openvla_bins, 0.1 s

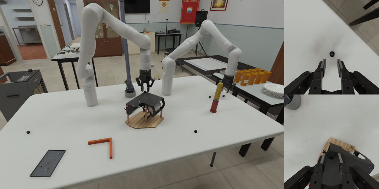R 22 -41 1001, 2 87 49, 96 12 -25, 30. L 720 -40 1255, 2 88 48, 81 27 -51, 31. Camera 1410, -1 -87 -49

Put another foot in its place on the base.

128 128 128 128 128 128 90 123 120 124 120 123 129 92
